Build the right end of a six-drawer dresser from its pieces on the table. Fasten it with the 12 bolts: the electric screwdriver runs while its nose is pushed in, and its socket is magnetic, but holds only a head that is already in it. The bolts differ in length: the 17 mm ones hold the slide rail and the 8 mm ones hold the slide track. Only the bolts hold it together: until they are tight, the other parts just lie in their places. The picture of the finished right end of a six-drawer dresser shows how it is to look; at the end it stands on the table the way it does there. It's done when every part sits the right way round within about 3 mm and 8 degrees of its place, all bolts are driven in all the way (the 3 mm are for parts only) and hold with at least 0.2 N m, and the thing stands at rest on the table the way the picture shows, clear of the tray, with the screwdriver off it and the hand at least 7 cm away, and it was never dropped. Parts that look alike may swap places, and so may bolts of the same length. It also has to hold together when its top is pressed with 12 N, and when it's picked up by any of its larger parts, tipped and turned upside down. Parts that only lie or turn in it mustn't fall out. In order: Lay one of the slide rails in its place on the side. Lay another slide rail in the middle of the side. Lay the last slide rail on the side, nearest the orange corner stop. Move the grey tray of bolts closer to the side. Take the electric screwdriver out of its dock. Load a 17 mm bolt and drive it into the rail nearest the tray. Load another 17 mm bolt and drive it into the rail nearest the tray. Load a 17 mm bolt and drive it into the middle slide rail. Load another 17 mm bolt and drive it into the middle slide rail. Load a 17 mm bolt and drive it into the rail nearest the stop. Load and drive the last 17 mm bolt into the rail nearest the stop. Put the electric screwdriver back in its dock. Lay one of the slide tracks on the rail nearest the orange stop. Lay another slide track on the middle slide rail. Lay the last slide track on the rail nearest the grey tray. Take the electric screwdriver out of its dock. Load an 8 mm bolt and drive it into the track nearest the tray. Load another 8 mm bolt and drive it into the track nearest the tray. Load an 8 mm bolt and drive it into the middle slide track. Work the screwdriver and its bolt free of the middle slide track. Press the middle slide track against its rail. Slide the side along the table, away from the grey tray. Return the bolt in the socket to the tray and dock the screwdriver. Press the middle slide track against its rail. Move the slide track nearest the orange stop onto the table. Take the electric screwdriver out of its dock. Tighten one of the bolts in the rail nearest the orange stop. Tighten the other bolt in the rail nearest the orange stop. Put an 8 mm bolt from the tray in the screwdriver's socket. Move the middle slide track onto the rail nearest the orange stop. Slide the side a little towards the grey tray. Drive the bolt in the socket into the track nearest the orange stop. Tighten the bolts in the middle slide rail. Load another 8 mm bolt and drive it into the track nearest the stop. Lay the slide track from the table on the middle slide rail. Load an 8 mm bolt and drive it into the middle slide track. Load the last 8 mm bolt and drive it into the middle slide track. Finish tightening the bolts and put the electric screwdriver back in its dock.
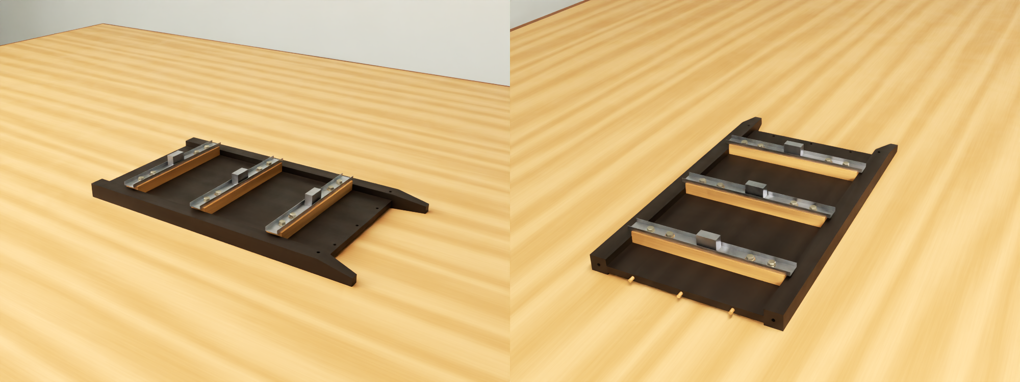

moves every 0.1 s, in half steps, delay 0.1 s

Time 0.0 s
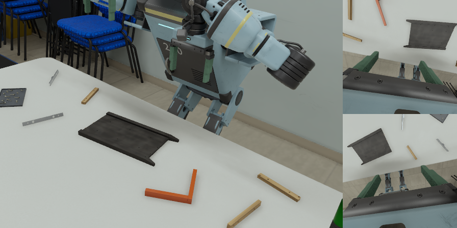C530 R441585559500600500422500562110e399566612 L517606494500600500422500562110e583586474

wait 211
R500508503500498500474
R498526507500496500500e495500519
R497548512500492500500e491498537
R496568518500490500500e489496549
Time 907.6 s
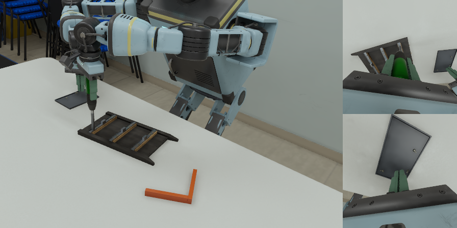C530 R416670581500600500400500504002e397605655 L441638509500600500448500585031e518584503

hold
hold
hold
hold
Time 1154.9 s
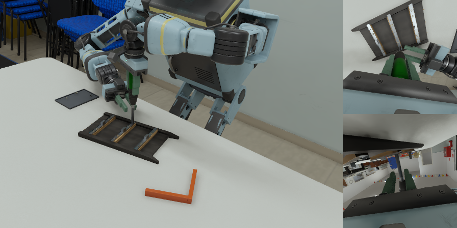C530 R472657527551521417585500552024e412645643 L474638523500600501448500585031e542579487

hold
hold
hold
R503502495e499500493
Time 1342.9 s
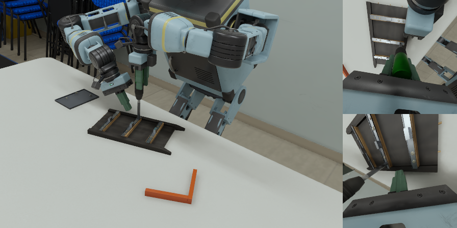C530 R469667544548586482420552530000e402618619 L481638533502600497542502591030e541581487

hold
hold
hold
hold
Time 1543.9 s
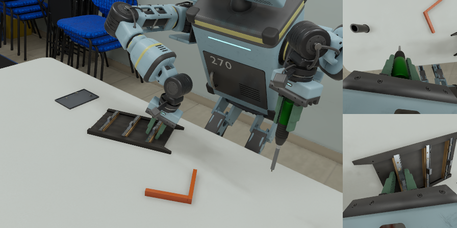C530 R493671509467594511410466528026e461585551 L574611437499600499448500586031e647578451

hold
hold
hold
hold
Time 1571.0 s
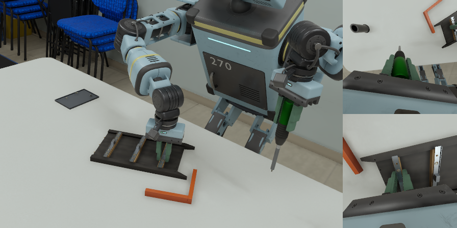C530 R503672476501600500402500520015e469596542 L574611437499600499448500586031e646579451

R508500497
R512500496500498500500
R515500496
R515500496
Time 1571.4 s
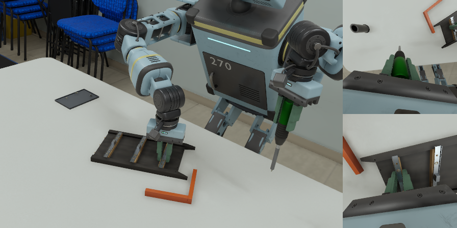C530 R503672476500600501402500520015e470596542 L573611437499600499448500586031e646579451

R515500496
R513500497
R512500499
R509500498
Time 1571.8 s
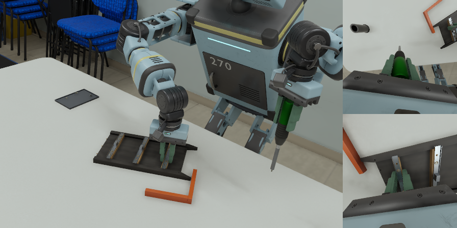C530 R505672475500600501402500519015e471596541 L574611437499600499448500586031e646579451

R509500498
hold
hold
R509500498
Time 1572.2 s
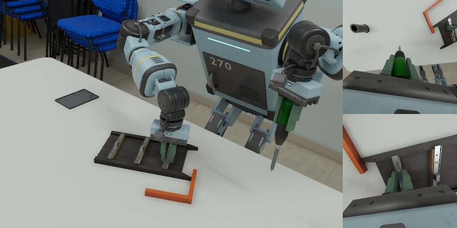C530 R506672475499600501402499519015e472596540 L573611437499600499448500586031e646579451

hold
hold
hold
hold
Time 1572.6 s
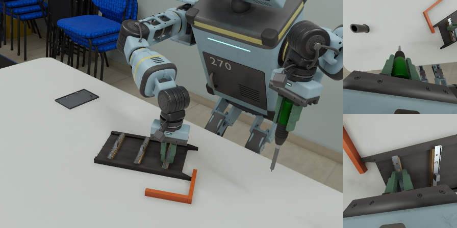C530 R506672475499600501402499519015e472596540 L573611437499600499448500586031e646579451

hold
hold
hold
hold
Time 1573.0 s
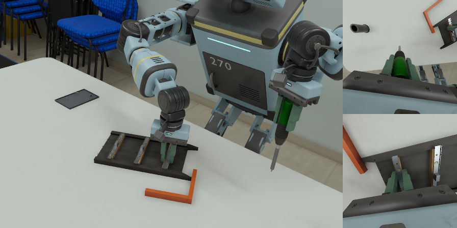C530 R506672475499600501402499519015e472596540 L573611437499600499448500586031e646579451

hold
hold
hold
hold
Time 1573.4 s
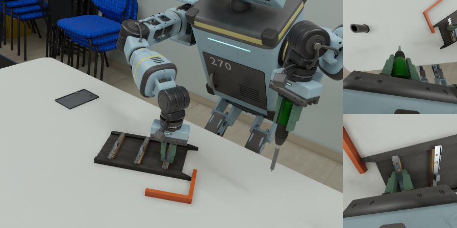C530 R506672475499600501402499519015e472596540 L573611437499600499448500586031e646579451

hold
hold
hold
hold
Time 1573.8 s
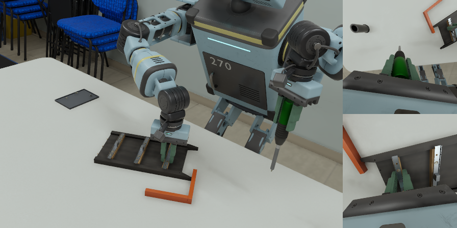C530 R506672475499600501402499519015e472596540 L573611437499600499448500586031e646579451

hold
hold
hold
hold
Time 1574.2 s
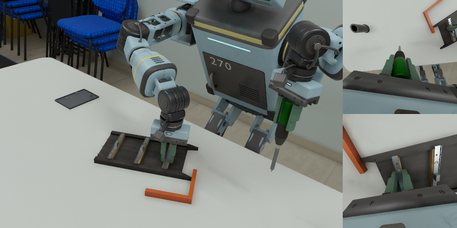C530 R506672475499600501402499519015e472596540 L573611437499600499448500586031e646579451

hold
hold
hold
hold
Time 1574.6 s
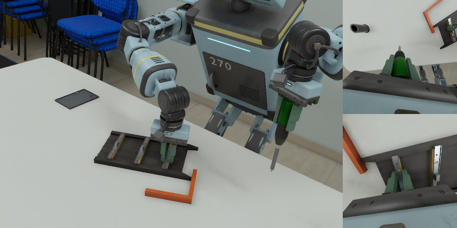C530 R506672475499600501402499519015e472596540 L573611437499600499448500586031e646579451

hold
hold
hold
hold
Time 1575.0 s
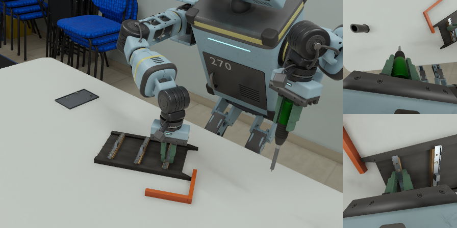C530 R506672475499600501402499519015e472596540 L573611437499600499448500586031e646579451

R510500497499500498519
R506500498
R500502500
hold
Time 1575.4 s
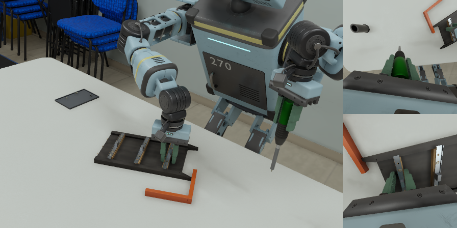C530 R507672475499600501402499519031e472596540 L574611437499600499448500586031e647579451

R496500501
R498486501
R498468501500500500466
R493462498500508503500
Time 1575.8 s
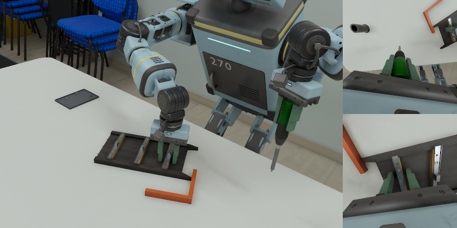C530 R506671475500600500402500519034e471596541 L574611437499600499448500586031e647579451

R485468497501522504500
R473478495500538510500
R463488496498550514500
R461494495498554517500
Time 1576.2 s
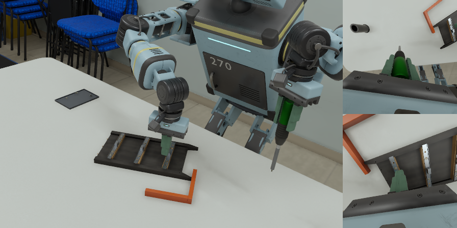C530 R503665475496600501406496534000e471592541 L574611437499600499448500586031e646579451

R461494495496556518500e511482494
R461494495494558518500
R458496498492558519500
R458496498489558519500
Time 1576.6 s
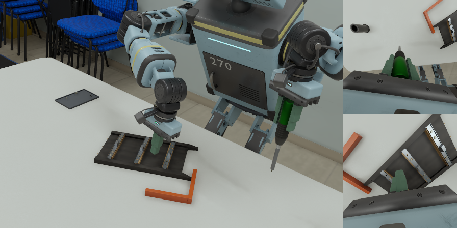C530 R494663474484599502429487569000e473588540 L574611437499600499448500586031e646579451

R462494497488556517500
R462492497486556518500
R459492497485556520500
R459494497485554520500
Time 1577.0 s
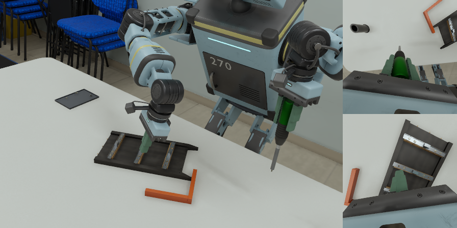C530 R486662473471596504466486593000e474587539 L574611437499600499448500586031e646579451

R462496497484550518500
R469500496484542515500
R478508497487532513500
R488518497493518508500
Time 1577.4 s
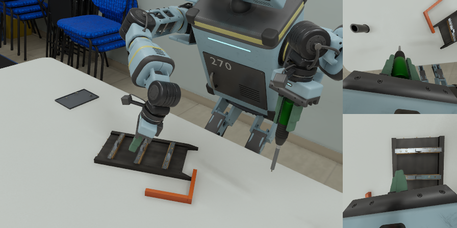C530 R478661472461592505504496600000e475586538 L574611437499600499448500586031e646579451

R499524498497506502500
R502518499
hold
hold
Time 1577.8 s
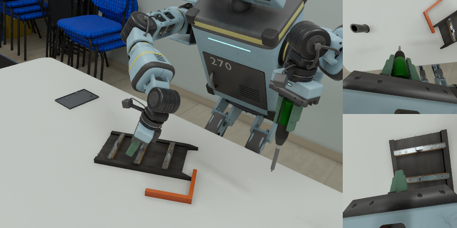C530 R476665472458591505512500599000e476589537 L574611437499600499448500586031e646579451

hold
hold
hold
hold
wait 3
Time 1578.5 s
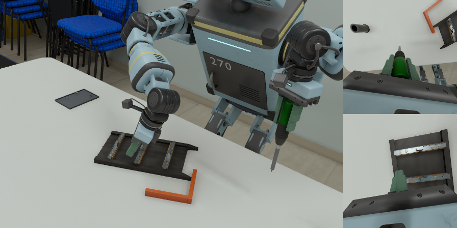C530 R476665472458591505512500599000e476589537 L574611437499600499448500586031e646579451

hold
hold
hold
hold
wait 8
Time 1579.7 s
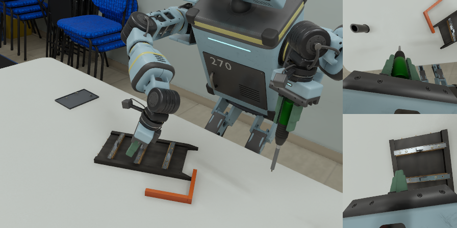C530 R476665472458591505512500599000e476589537 L574611437499600499448500586031e646579451

hold
hold
hold
hold
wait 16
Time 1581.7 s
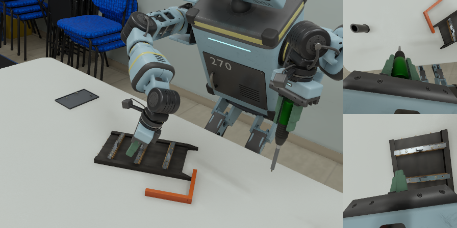C530 R476665472458591505512500599000e476589537 L574611437499600499448500586031e646579451

hold
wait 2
R498502501
R498508501
R500514500
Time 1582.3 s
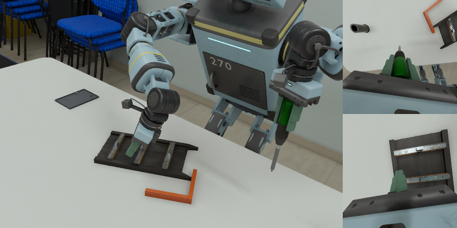C530 R476666472458591505512500599000e476589537 L574611437499600499448500586031e646579451

R500516500
R500516500
R501512502
R501510502
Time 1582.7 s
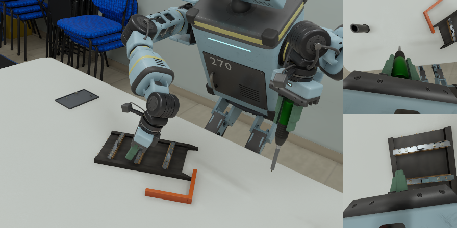C530 R476669472458591505512500599000e477591537 L574611437499600499448500586031e646579451

R500508500
R500506500
hold
hold
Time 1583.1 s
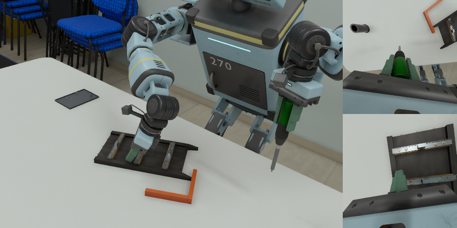C530 R476671472458591505512500599000e477592537 L574611437499600499448500586031e646579451

hold
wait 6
R504500499
R507498499
R507498499
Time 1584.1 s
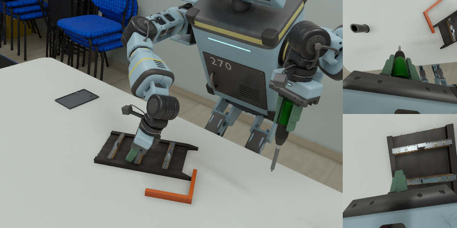C530 R476671472458591505512500599000e477592537 L574611437499600499448500586031e646579451

R507498499
R507500499
R506500498
R506500498
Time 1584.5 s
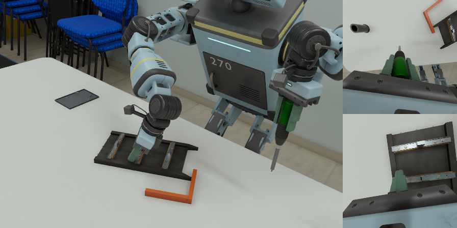C530 R478670472458591505512500599000e478592536 L574611437499600499448500586031e646579451

R507502499
R507502499
hold
hold
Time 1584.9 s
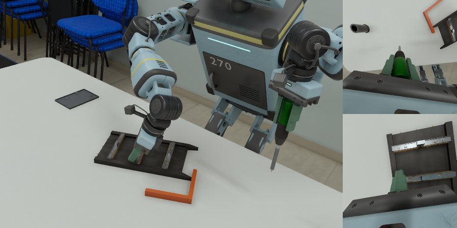C530 R478670471457590505512500599000e478592536 L573611437499600499448500586031e646579451

hold
hold
hold
hold
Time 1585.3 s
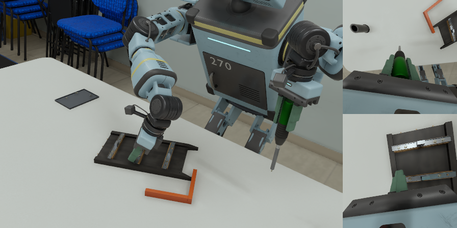C530 R478670471457590505512500599000e478592536 L573611437499600499448500586031e646579451

hold
hold
hold
hold
